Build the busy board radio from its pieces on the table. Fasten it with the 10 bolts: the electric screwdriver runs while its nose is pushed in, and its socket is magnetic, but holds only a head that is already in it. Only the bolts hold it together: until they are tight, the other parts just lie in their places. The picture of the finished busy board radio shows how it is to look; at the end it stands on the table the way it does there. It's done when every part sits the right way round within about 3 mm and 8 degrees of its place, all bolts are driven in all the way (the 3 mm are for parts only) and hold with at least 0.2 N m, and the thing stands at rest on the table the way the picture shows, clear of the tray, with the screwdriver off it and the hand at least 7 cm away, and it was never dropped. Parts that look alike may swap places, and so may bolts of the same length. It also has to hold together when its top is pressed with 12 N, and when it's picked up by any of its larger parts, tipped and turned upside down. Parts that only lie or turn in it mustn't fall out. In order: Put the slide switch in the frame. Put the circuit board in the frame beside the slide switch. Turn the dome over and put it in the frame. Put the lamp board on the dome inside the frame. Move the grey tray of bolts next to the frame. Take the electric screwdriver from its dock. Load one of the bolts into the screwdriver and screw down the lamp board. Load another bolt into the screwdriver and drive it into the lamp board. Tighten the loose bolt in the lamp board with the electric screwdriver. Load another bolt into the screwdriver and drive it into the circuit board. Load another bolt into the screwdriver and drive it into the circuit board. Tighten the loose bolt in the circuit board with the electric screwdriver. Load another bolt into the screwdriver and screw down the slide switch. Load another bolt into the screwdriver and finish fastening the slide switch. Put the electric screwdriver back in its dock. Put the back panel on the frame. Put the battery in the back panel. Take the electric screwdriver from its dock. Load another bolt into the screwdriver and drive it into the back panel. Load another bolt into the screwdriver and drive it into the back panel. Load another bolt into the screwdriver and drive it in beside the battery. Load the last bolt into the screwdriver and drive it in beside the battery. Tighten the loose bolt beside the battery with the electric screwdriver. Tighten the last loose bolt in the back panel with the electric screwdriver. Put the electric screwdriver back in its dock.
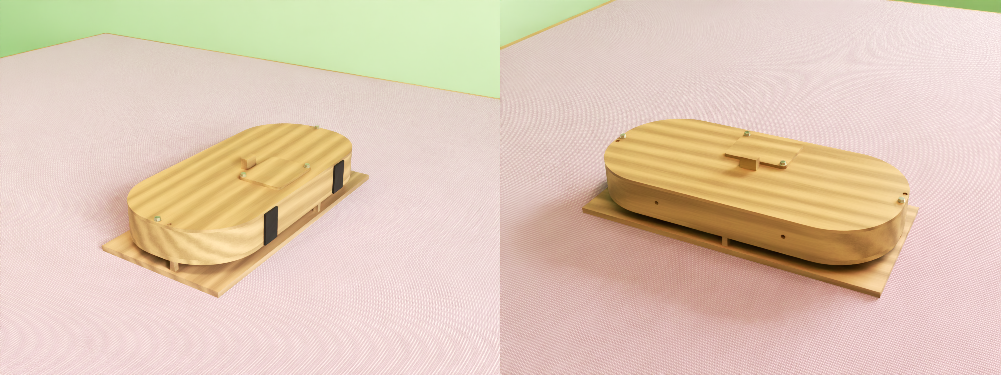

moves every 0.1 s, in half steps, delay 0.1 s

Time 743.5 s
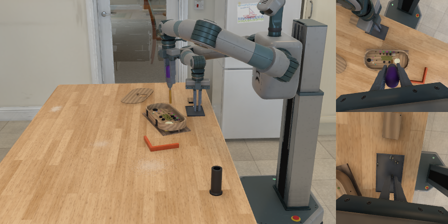C521 R541697765500600498600500495011e534638850 L504644724504600503552500415034e539570646

R502504501
R502504501
R502504501
R502504501
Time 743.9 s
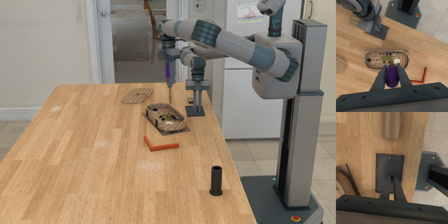C521 R541698765500600498600500495011e534639850 L504644724504600503552500415034e539570646

R503504499
R503498499
hold
hold
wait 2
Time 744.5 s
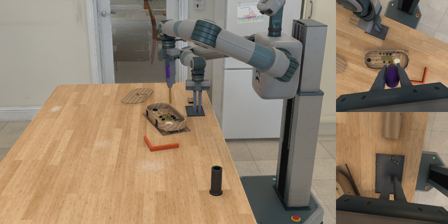C521 R541699765500600498600500495011e534639850 L504644724504600503552500415034e539570646

hold
R502498501500500500497
hold
R502498501502500501497
hold
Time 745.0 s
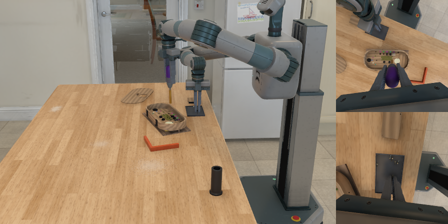C521 R541699765500600498600500495002e534639850 L504644724504600503552500415034e539570646

hold
R501498498500500500500
hold
R503498499500500500507
hold
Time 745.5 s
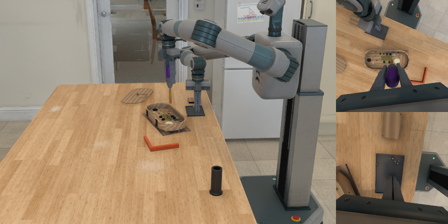C521 R541699765500600498600500495002e534639850 L504644724504600503552500415034e539570646

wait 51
R501498498500500500504 L503496499500500500504
R501490498
R500482500500502500500
R502468501498506499500
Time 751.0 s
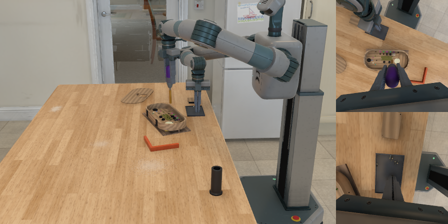C521 R541698765500600498600500495002e534639850 L504644724504600503552500415034e539570646

R502460501497512498500
R502456501491528495500
R501460503487548490500
R498466503481570485500
